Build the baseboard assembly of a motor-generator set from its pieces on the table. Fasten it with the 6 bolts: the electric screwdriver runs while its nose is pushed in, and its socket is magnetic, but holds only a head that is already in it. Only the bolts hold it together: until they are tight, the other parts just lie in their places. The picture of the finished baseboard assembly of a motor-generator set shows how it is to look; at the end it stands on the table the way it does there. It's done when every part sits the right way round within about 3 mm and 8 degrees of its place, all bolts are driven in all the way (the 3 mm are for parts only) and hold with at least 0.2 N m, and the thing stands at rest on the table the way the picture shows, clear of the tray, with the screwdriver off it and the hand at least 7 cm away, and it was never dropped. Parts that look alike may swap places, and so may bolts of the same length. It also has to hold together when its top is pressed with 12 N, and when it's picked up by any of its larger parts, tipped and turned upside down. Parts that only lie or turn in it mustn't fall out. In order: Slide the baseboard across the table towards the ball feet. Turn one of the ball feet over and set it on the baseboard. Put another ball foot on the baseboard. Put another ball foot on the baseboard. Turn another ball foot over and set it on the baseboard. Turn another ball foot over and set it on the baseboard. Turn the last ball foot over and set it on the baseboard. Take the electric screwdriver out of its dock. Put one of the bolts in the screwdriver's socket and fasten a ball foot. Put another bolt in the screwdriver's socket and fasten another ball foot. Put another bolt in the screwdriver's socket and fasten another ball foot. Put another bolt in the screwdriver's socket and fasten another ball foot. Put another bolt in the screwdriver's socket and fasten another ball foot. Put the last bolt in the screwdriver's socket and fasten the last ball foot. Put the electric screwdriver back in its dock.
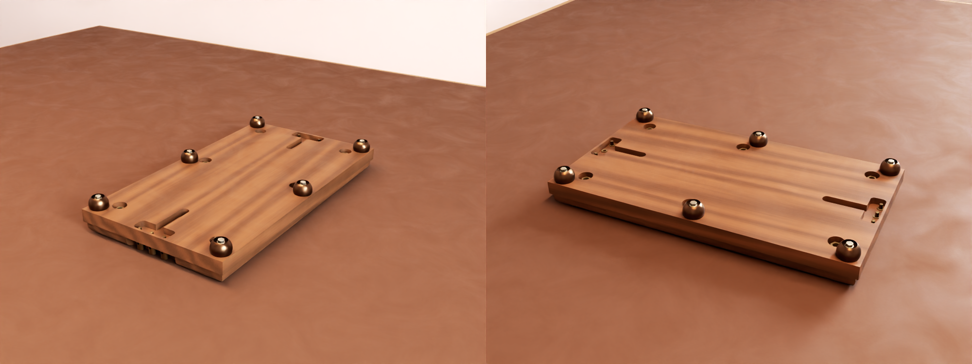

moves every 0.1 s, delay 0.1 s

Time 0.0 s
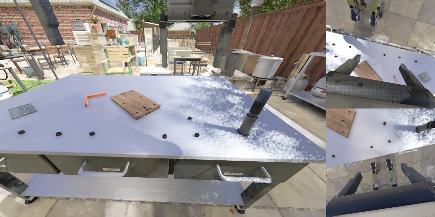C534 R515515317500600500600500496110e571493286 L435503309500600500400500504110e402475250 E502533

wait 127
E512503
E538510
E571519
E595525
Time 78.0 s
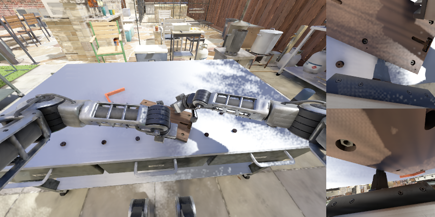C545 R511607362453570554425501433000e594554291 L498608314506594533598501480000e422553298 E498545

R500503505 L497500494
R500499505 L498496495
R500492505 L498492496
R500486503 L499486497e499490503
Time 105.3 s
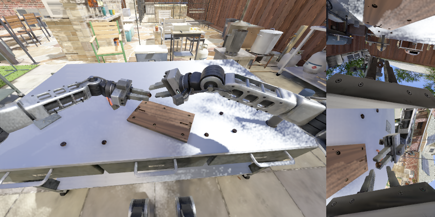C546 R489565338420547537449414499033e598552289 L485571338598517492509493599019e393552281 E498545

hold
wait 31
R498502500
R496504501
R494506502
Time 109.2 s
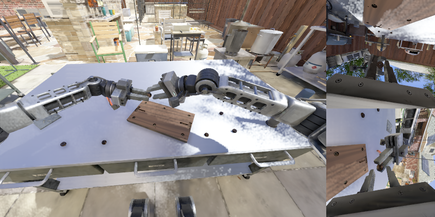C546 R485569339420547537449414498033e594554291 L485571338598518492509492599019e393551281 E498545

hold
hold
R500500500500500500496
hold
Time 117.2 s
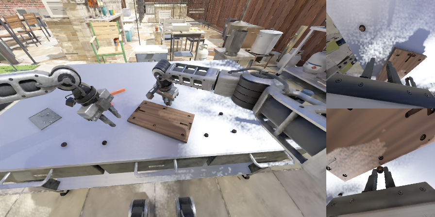C546 R506602360516597520421500562019e557542307 L449591320529596505530486594033e379528269 E498545

R500506501500500500500 L469520481504504531500e507492509
L472520482503503529500
L478521486502502523500
L486521491501502516500
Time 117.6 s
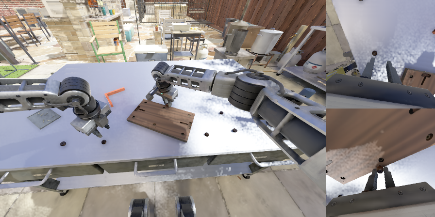C546 R506603360516597520422500562019e555542307 L435599311483598511539497592033e383525274 E498545

L494518496
L499512499499501502500
L500506499
L500502500500500500500
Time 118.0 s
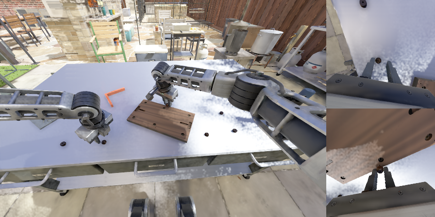C546 R506603360516597520422500562019e556543307 L433605310476597510541500591033e385527276 E498545

hold
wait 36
R500501499
R499503499
R499504500
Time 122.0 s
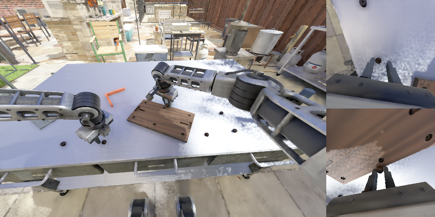C545 R506603360516597520422500562019e555543307 L433605310476597511541500591033e384527276 E498545

R499504500
R499504499
R499505499
R500504499
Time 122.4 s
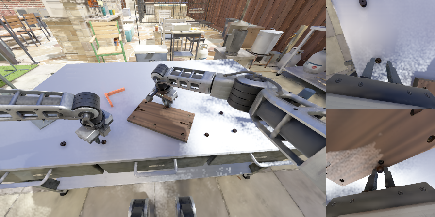C545 R505605360516597520422500562019e555544307 L433605310476597511541500591033e384527276 E498545

R500503500
R500500500
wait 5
R501500500500500500515
R501500500500500500514
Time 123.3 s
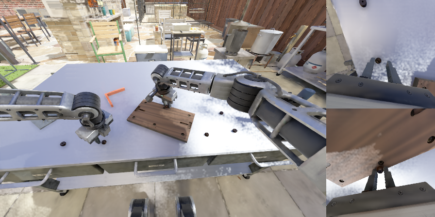C545 R505605360516597520422500562019e555544307 L433605310476597511541500591033e384527276 E498545

hold
hold
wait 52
L500502500
L499504499
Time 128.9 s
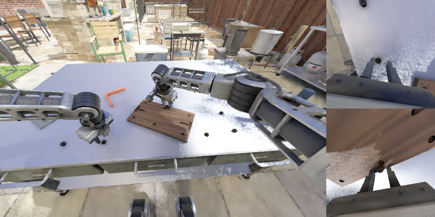C545 R506605360516597520422500562033e555544307 L433605310476597511541500591033e384527276 E498545

L498505499
L498505499
L498505499
L498505500
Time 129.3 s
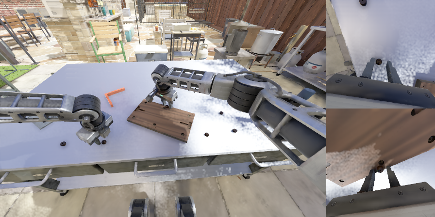C546 R506605360516597520422500562033e555544307 L432607310476597511541500591033e384528276 E498545

L498505500
L499506500
L499506499
L500505499
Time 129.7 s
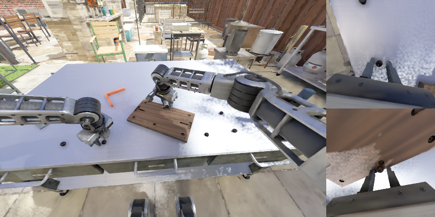C546 R506605360516597520422500562033e555544307 L432610310476597511541500591033e384529276 E498545

L500505500
L500505501
hold
L500502500
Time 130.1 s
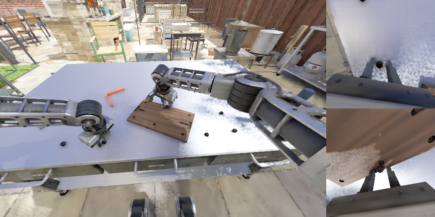C545 R506605360516597520422500562033e555544307 L432612310476597511541500591033e384530276 E498545

L500503500
L500500500500500500496
hold
L500500500500500500496
hold
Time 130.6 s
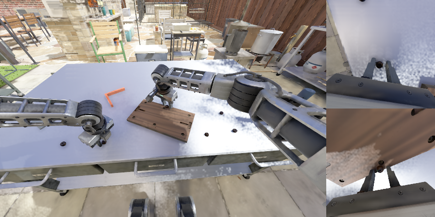C545 R506605360516597520422500562033e555544307 L432612310476597511541500591025e384530276 E498545

L500500500500500500496
hold
L500500500500500500496
hold
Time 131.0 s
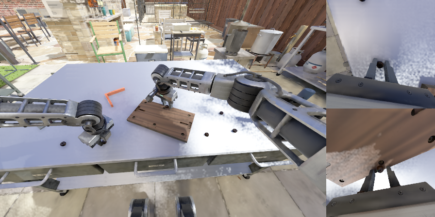C545 R506605360516597520422500562033e555544307 L432612310476597511541500591019e384530276 E498545

L500500500500500500496
hold
L500500500500500500496
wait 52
R500497500 L500497500
R500493499 L499493500
R504485495500496500500 L500485501
R509477490500489501500 L501476501
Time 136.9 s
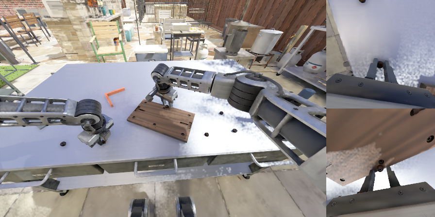C546 R506604359516597520422500562033e555543307 L432610310476597511541500591019e384530276 E498545

R515473483499481502500 L505473506500501500500
R520474474499474503500 L511476517500503500500
R523476470501469503500 L518481528500504500500
R525478470502467502500 L523486534500505500500e524490525
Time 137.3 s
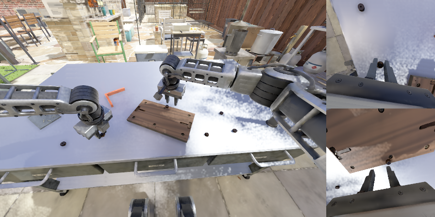C545 R513592350506597524406497533033e578537304 L435599315477597511543500590019e387525279 E498545

R525479471503468501500 L524489537500505500500
R525481472504468501500 L524491539500505500500
R525484472505468501500 L524494540500506500500
R525487473505468501500 L524497540501506500500
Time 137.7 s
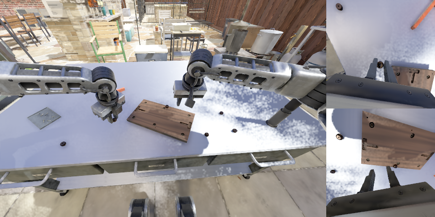C546 R522583339492596529401495490033e594535296 L444594329477597512549501587019e397522288 E498545

R524489473506469501500 L525499541501505499500
R523490474507471501500 L525501542501505500500
R519493478506476501500 L524503541501506500500
R513496485505484500500 L522504539501506500500
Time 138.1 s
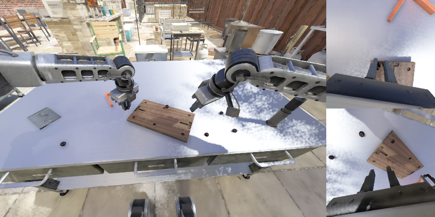C545 R534577325475592531419498442033e614533277 L457594350479597514557501582019e416525299 E498545

R507498493503492500500 L521506539501506500500
R503499498 L522506541501506500500
L520508537501505500500
R500500500 L516512529501504500500
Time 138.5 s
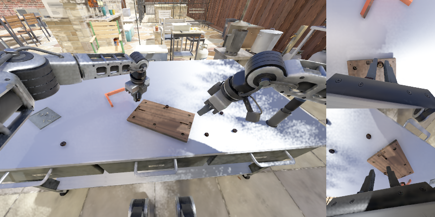C546 R537577322472591532426500433033e617533273 L467596367480597516564501577019e435531304 E498545

L511514518
L505514509
L500510503
L499504501
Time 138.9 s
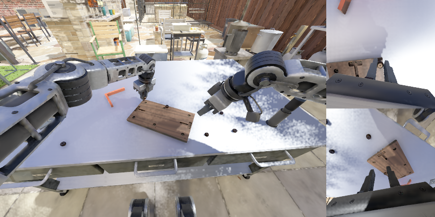C546 R537577322472591532425500433033e617533273 L471602374481597517566500575019e444536304 E498545

R500500500500499500500
hold
hold
hold
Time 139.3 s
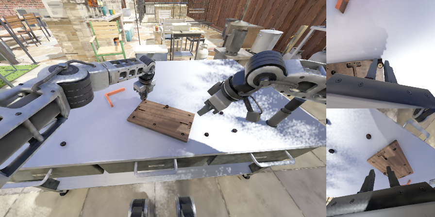C546 R537577322472591531426500433033e617533273 L471602374481597517566500575019e444536304 E498545

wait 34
L500501500
L500502500
L500503500
L500504500
L500505500
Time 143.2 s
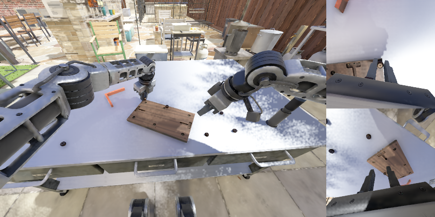C546 R537577322472591531426500433033e617533273 L471603374481597517566500575019e445536304 E498545

L500505500
L500505500
L499504501
L500500500
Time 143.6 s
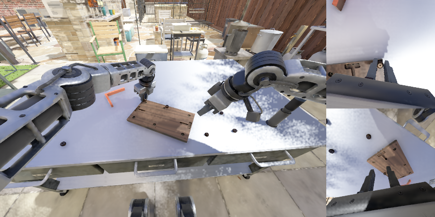C545 R537577322472591531426500433033e617533273 L471605374481597517566500575019e445537304 E498545

L500500500
hold
hold
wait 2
L500500500500500500515
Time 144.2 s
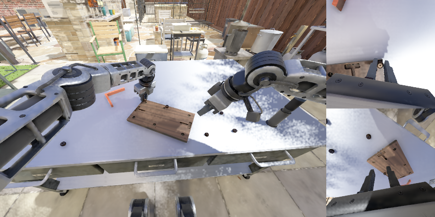C545 R537577322472591531426500433033e617533273 L471605374481597517566500575019e445537304 E498545

L499500500500500500514
hold
hold
L500500501
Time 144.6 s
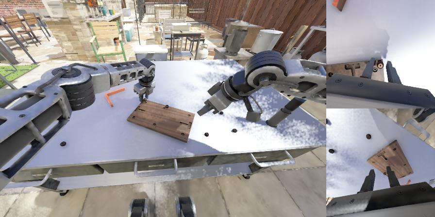C545 R537577322472591531426500433033e617533273 L470605374481597517566500575033e445537304 E498545

hold
hold
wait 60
R500501500 L500499500
R503504500499500499500 L500495499
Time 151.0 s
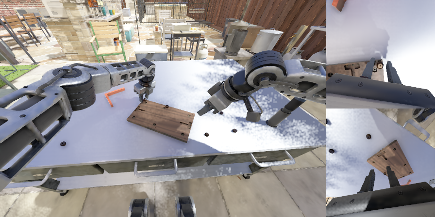C546 R537577322472591531426500433033e617533273 L470605374481597517566500575033e445537304 E498545

R506510499498500498500 L498489498
R511520498497500497500 L491484491500499502500
R516529498495499495500 L484482482501497503500
R518537496494499494500 L476485473502495504500
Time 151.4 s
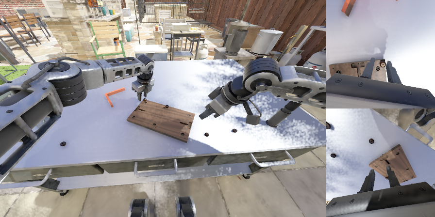C546 R541583322475593528426500433033e617535272 L468600371479596517565501576033e440534304 E498545

R518540495494499494500 L469490467501493505500
R515538496495499496500 L467492464501493506500
R510533498497500497500 L468492462502493506500
R505524499 L467493464502493506500
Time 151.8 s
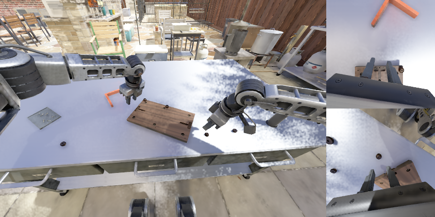C546 R548602320482596519427500432033e618540270 L453594354468593519557503582033e417525299 E498545

R502515499 L466494466502493506500
R501506499 L466496466502493506500
L466498464502494506500
R500500500 L466498464502494506500
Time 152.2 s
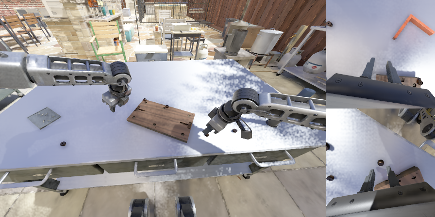C546 R549606320482597519427500432033e618541270 L440592341460590519549504587033e406522294 E498545

L466499463502493506500
L467501464502493506500e475496479
Re500497501 L467504465502493506500
L466504465503494506500
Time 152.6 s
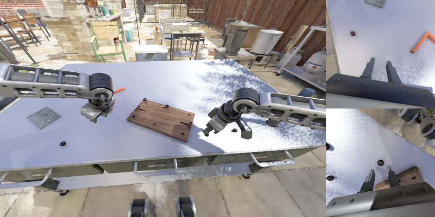C546 R549605320482597519427500432033e618541270 L425592325451585518540504592033e394520285 E498545

L466504464503494506500
L467504463503494506500
L468505466503494506500
L470509474503495504500
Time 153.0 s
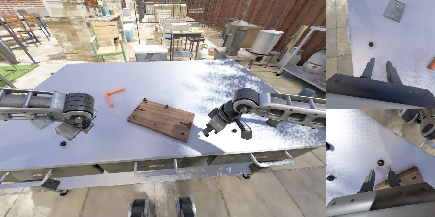C545 R549606320482597519427500432033e618541270 L409594308441579518530501595033e381523271 E498545

L473512483502497503500
L481511492501498502500
L490509499
L495505501
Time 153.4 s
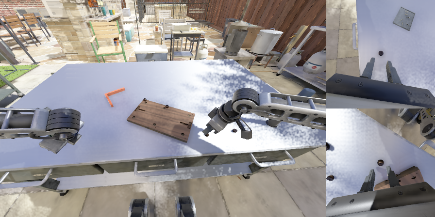C545 R549606320482597519427500432033e618541270 L400599303438577518527500596033e376526264 E498545

hold
hold
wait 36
R499501499
R499502499
